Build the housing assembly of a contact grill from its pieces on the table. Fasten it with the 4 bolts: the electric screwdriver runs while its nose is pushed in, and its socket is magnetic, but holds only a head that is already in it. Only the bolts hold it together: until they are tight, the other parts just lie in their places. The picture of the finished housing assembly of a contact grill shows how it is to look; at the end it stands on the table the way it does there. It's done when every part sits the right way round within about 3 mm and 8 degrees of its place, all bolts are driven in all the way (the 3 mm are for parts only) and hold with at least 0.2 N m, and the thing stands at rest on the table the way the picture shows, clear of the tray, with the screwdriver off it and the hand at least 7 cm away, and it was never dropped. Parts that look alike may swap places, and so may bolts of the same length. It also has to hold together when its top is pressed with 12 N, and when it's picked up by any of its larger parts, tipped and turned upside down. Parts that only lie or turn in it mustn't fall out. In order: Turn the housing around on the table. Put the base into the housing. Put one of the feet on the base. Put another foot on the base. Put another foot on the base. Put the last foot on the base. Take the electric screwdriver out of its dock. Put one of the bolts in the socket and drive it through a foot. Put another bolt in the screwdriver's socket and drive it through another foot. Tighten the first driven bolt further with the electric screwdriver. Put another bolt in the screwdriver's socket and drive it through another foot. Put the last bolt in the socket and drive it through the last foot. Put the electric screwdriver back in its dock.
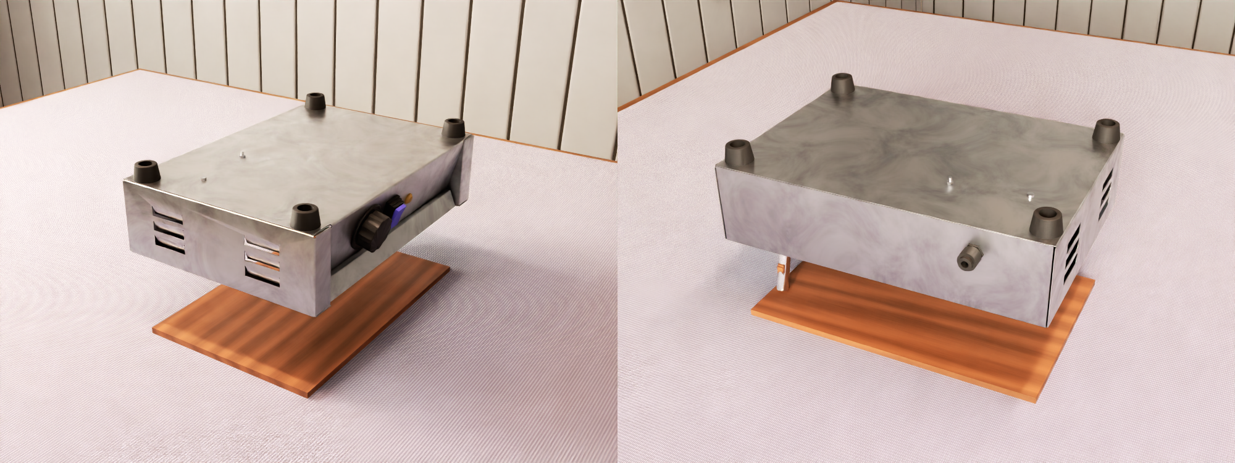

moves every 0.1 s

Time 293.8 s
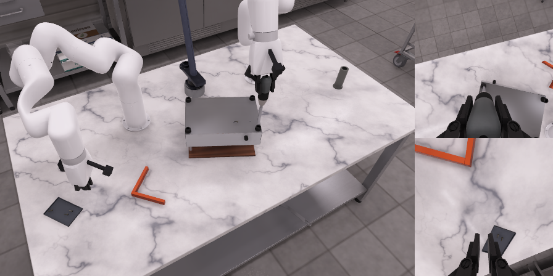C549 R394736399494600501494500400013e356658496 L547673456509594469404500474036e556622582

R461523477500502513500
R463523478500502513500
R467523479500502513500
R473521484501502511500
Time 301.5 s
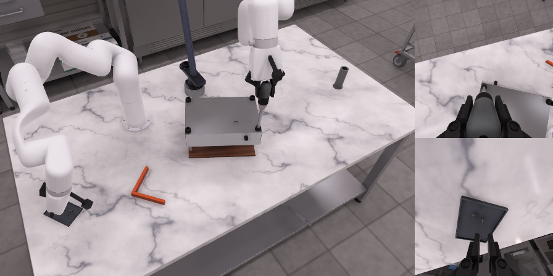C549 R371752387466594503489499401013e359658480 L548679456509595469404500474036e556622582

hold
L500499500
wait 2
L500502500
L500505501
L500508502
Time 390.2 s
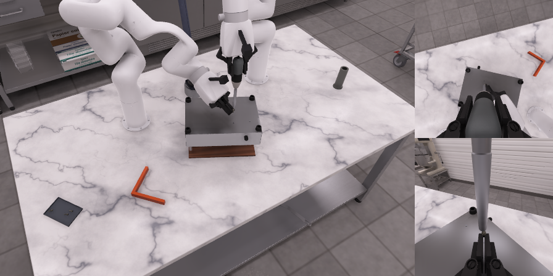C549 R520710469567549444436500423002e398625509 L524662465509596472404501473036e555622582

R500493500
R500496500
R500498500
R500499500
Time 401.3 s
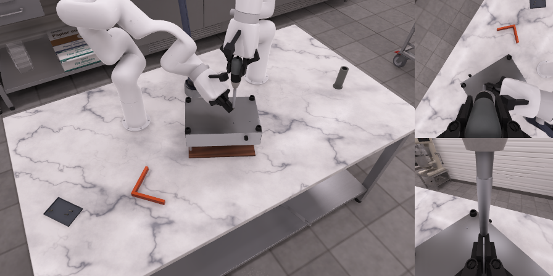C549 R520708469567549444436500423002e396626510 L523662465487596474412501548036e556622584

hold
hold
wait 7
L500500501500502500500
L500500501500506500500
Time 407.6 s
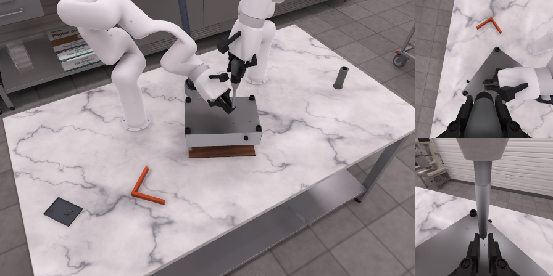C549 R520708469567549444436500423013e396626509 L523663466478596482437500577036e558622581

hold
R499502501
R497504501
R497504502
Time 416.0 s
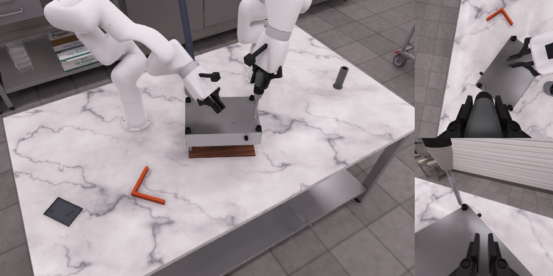C549 R510703464564558450439499420013e383632517 L542670459478596482437500577036e560622577

R492493492502499502500 L512510495
R492495493502499503500 L507506496
R492495493501498502500 L502503498
R491496493501498502500 L501500499
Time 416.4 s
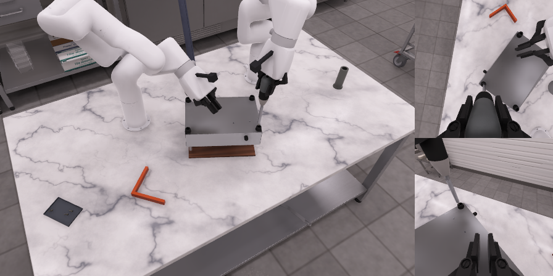C549 R506700460563562453441499419013e376636514 L547674457478596482437500577036e561623575

R489496490502499503500
R485496485503499504500
R483495482503498504500
R484495482503498504500
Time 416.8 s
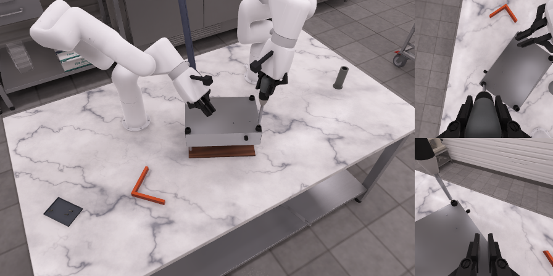C549 R500699455561567457443499418013e368642508 L547674457478596482437500577036e561623575

R479494474504497506500
R473495466505497508500
R470496461506496508500
R470498462506496508500e489515484
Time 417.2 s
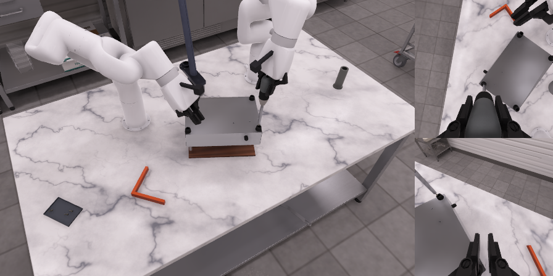C549 R490697441556575465448499415013e360651502 L547674457478596482437500577036e561623575

R468498461505497508500
R468501465504496509500
R466502465504496509500e498504490
R465503464505497509500
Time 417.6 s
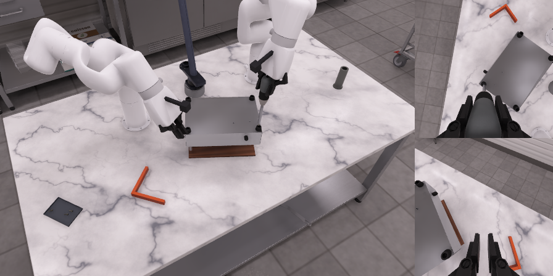C549 R476697425548584474453499412013e357655497 L547674457478596482437500577036e561623575

R465505465505497509500
R462506463504496509500e504497488
R460508465504496509500
R460510471504496510500
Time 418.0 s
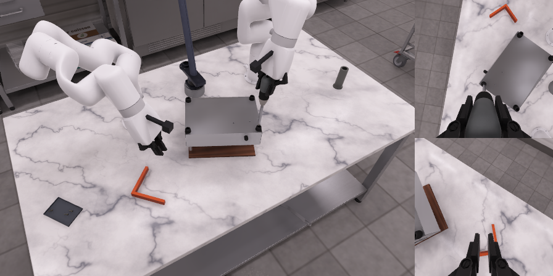C549 R460700409538591482458500409013e359654492 L547674457478596482437500577036e561623575

R461512474504496510500e505496490
R458514473504497509500
R458514476504497509500
R457514481503496510500e504497494
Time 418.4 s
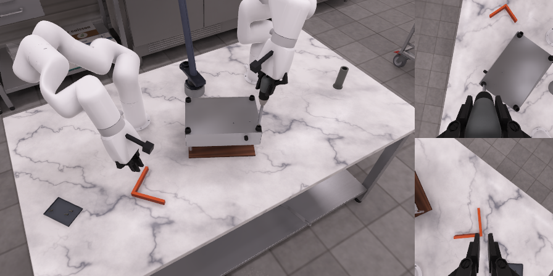C549 R442705398526596490463500407013e361652489 L547674457478596482437500577036e561623575

R457516485503496510500
R455519486503496510500
R456519487503496510500e502499495
R456520489503496510500
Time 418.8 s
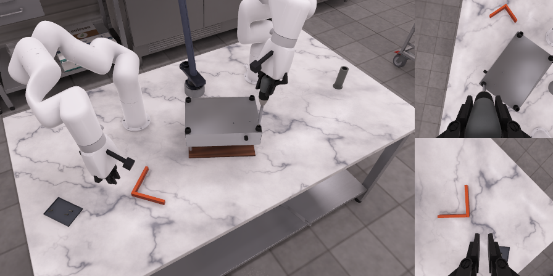C549 R423713391513599495469499405013e362652487 L547674457478596482437500577036e561623575

R454521493503496510500
R457521498503496510500
R457524499503496510500
R459526499502496510500e498503499
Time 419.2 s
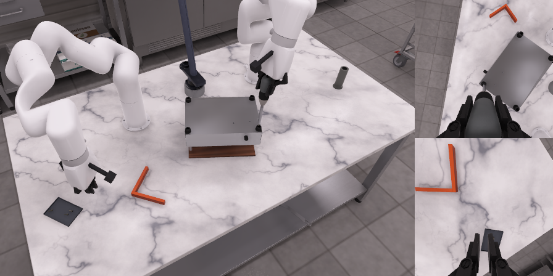C549 R404722389498600500475500403013e362651486 L547674457478596482437500577036e561623575

R459528499502496510500
R459530501502496511500
R462529501502496511500
R463530500502496510500
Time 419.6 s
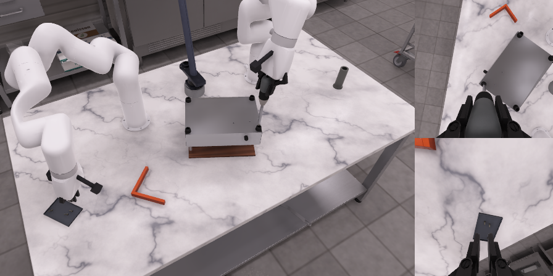C549 R386735389483598504481500402013e362652485 L547674457478596482437500577036e561623575

R469529498501496509500
R474530497501496509500
R480525497501496508500
R485519498500497506500
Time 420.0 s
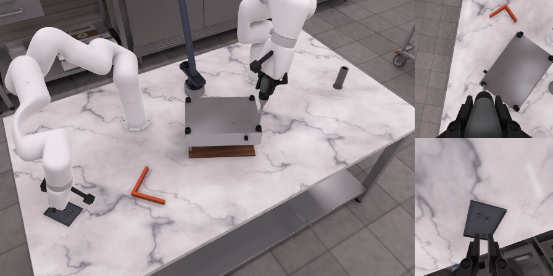C549 R374747388470595505487501401013e361655481 L547674457478596482437500577036e561623575

R490513498499498504500
R495509499500499503500
R497504498
hold
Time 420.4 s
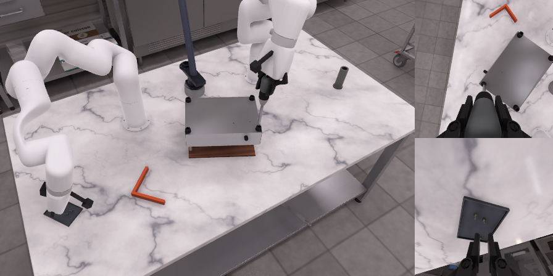C549 R371751387466594504489500401013e361656479 L547674457478596482437500577036e561623575

hold
hold
hold
hold
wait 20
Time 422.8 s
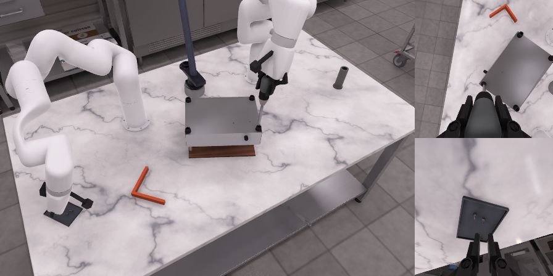C549 R371751387466594504489500401013e361656479 L547674457478596482437500577036e561623575

hold
hold
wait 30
L500500500
L501502499
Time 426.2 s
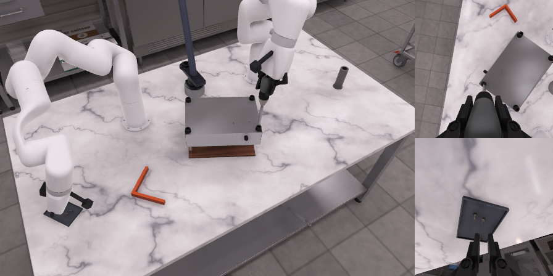C549 R371751387466594504489500401013e361656479 L547674457478596482437500577036e561623575

L501504498
L501504498
L500503499
L500503499
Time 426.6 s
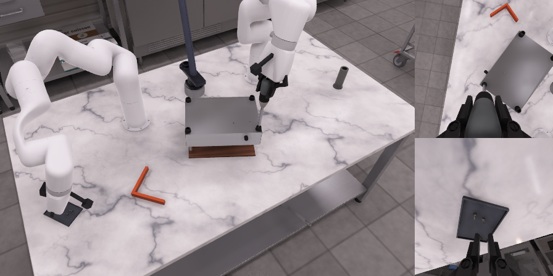C549 R371751387466594504489500401013e361656479 L547676456478596482437500577036e561623575

L500503500
hold
L500500500
L500500500
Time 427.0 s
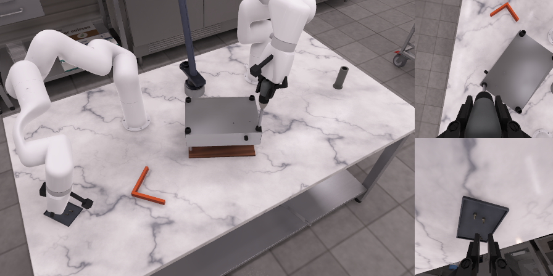C549 R371751387466594504489500401013e361656479 L547677456478596482437500577036e561623575

L500501500
L499501500
L499501500
L500499500
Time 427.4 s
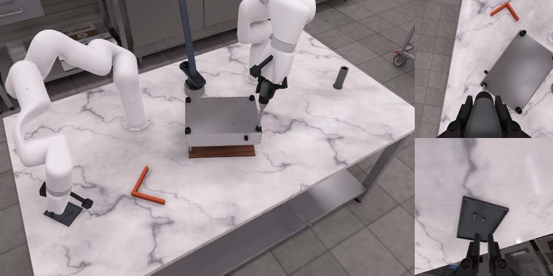C549 R371751387466594504489500401013e361656479 L547678456478596482437500577036e561623575

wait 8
L499499500
hold
hold
hold
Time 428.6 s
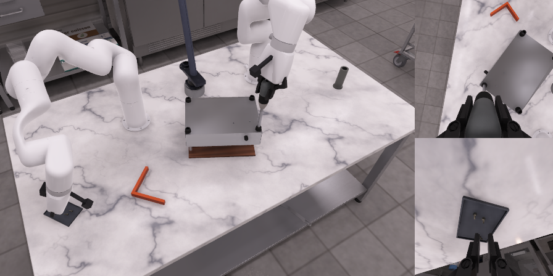C549 R371751387466594504489500401013e361656479 L547678456478596482437500577036e561623575

L501500499
hold
L500500501
L500499502499500500500
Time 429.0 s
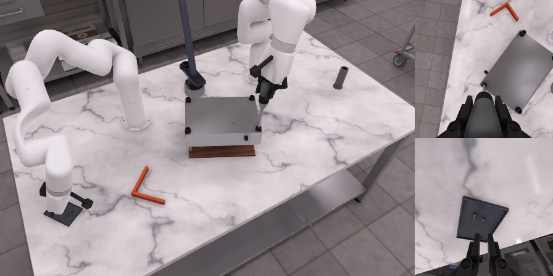C549 R371751387466594504489500401013e361656479 L547678456478596482437500577036e561623574

L500499502
L500498500
hold
L499499498
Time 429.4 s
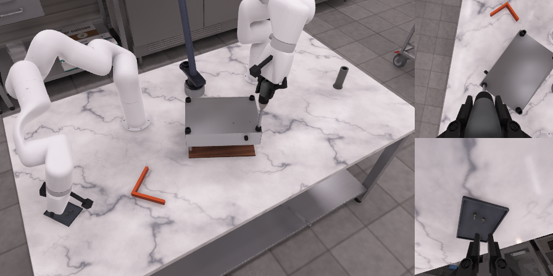C549 R371751387466594504489500401013e361656479 L547678456478596481437500577036e561623575

L499499498
hold
L501499501
L502500502
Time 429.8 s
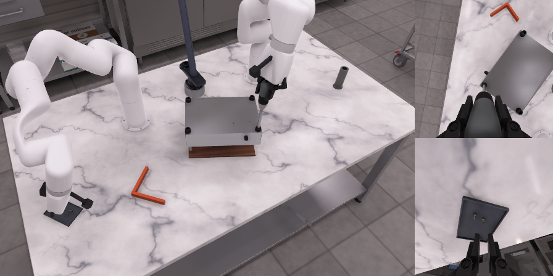C549 R371751387466594504489500401013e361656479 L547678456478596481437500577036e561623575

hold
hold
L499499500
hold
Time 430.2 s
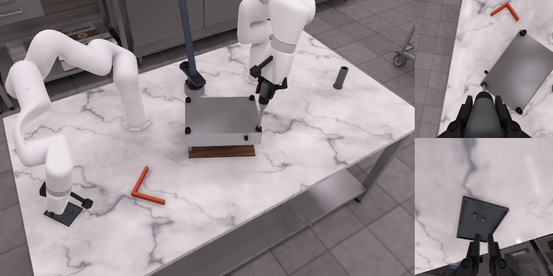C549 R371751387466594504489500401013e361656479 L547678456478596481437500577036e561623575

hold
hold
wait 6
L500499501
L500500501
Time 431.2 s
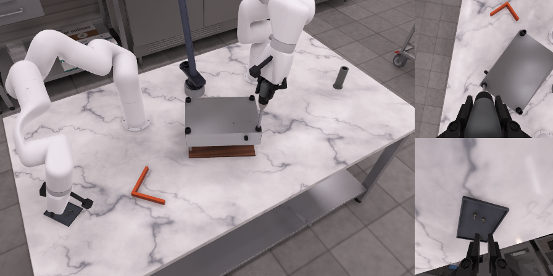C549 R371751387466594504489500401013e361656479 L547678456478596481437500577036e561623575

L500501501
hold
L500501501
hold
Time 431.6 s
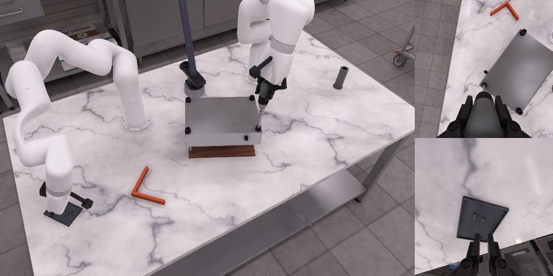C549 R371751387466594504489500401013e361656479 L547679457478596481437501577036e561623575

L499501500
L500499500
hold
hold
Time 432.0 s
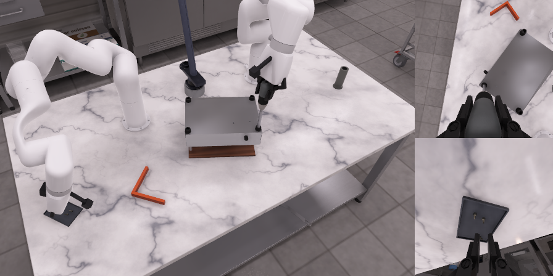C549 R371751387466594504489500401013e361656479 L547679457478596481437501577036e561623576

hold
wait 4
L499502500
L499505500
L499508501
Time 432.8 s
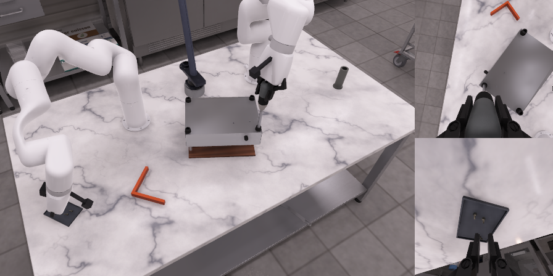C549 R371751387466594504489500401013e361656479 L547679456478596481437501577036e561623576

L500510502
hold
hold
hold
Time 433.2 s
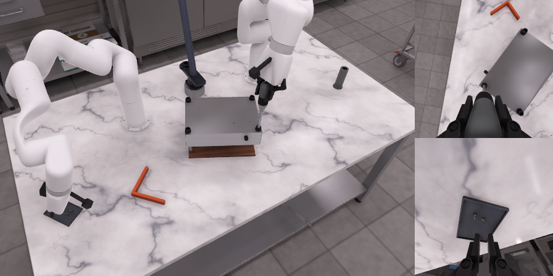C549 R371751387466594504489500401013e361656479 L547680457478596481437501577036e561623576

hold
hold
hold
hold
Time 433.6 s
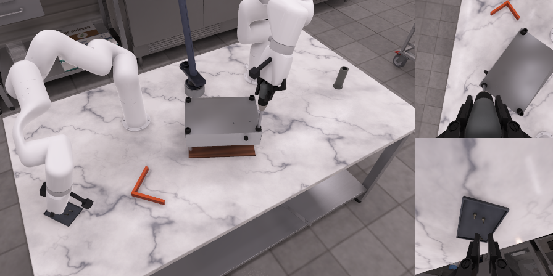C549 R371751387466594504489500401013e361656479 L547680457478596481437501577036e561623576

L499507502
L499507501
hold
hold
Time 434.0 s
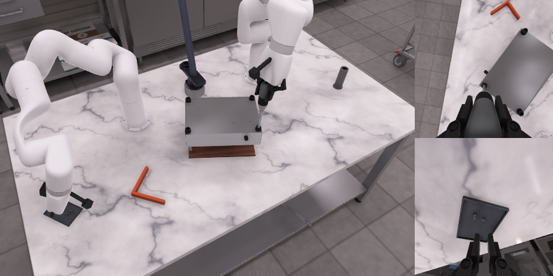C549 R371751387466594504489500401013e361656479 L547680457478596481437501577036e561623576

L500507501
hold
L501507501
hold
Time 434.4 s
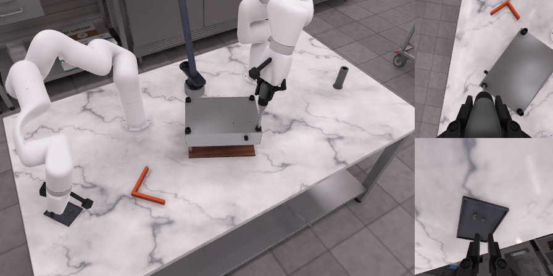C549 R371751387466594504489500401013e361656479 L547680457478596481437501577036e561623576

L500507502
hold
L499507502
hold
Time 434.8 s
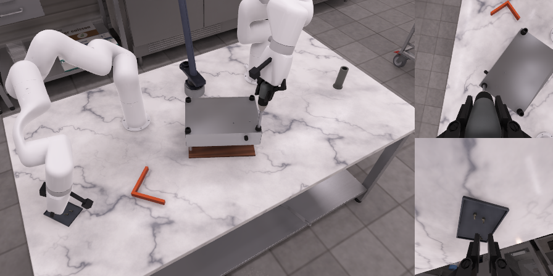C549 R371751387466594504489500401013e361656479 L547681457478595480437501577036e561623576

L498507501
L499507501
hold
L500507501
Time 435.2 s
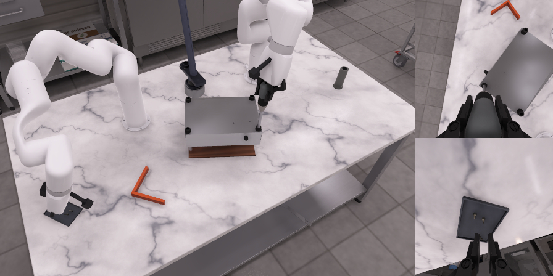C549 R371751387466594504489500401013e361656479 L547681457478596480437502577036e561623576

hold
hold
hold
hold
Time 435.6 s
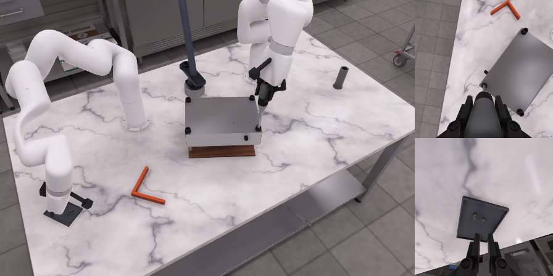C549 R371751387466594504489500401013e361656479 L547681457478596480437501577036e561623576

hold
hold
L500507501
L501507501
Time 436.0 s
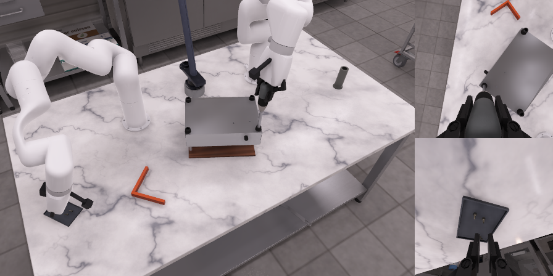C549 R371751387466594504489500401013e361656479 L547681457478596480437501577036e561623576

hold
hold
L500507502
hold
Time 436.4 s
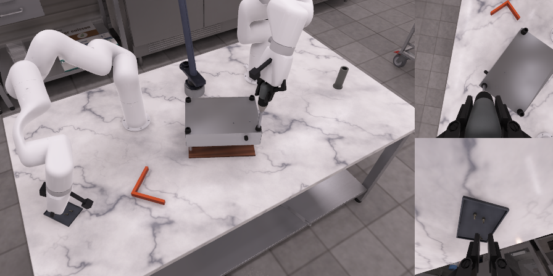C549 R371751387466594504489500401013e361656479 L547681457478595480437501577036e561623576

L500507501
hold
L500508501
hold
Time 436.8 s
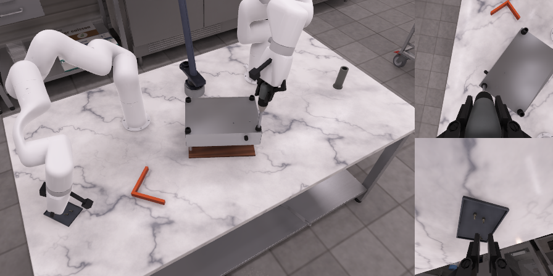C549 R371751387466594504489500401013e361656479 L547681457478595480437501577036e561623576

hold
hold
hold
hold
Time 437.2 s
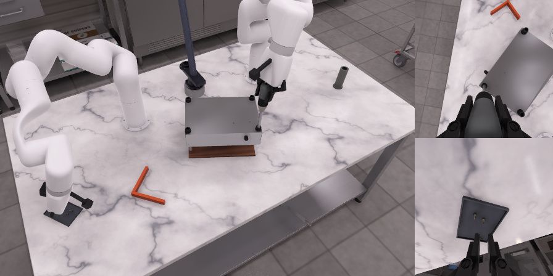C549 R371751387466594504489500401013e361656479 L547682457478595480437501577036e561623576

hold
hold
L500508501
hold
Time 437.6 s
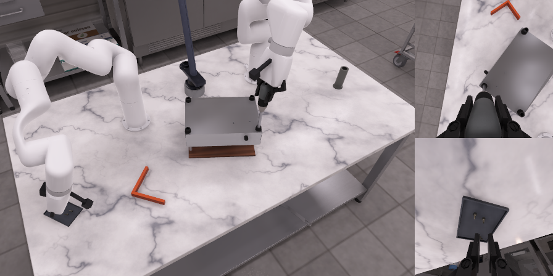C549 R371751387466594504489500401013e361656479 L547682457478595480437501577036e561623576

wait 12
L501505501
L501502501
L501501500
L501500500
